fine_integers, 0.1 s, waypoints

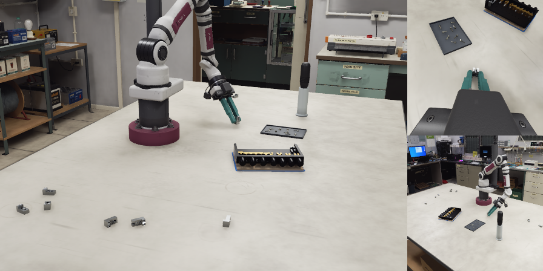R 219 223 27, 57 -39 -72, -56 -83 0, 13. Camera 661 -1350 532, -32 89 -33, 94 34 1
21889,22316,2670,26113,-7992,10460,1338

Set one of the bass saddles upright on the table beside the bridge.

23854,19842,4670,27292,-10181,6672,0
